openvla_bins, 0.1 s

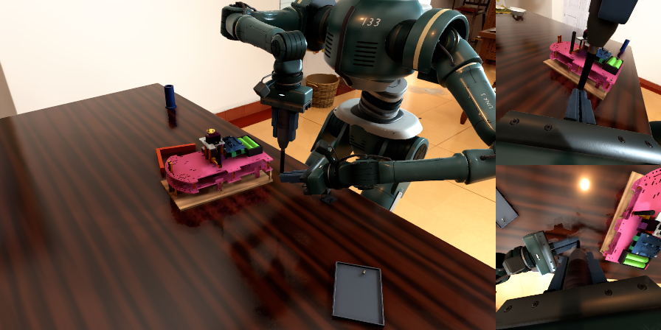R 88 -76 939, 0 86 51, -85 -27 46, 31. L 96 31 994, -80 5 60, 52 -44 73, 2. Base. Camera 634, 0 -86 -51

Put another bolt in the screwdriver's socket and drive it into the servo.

128 126 127 128 128 128 1 128 128 128 128 128 128 0 128 128 128
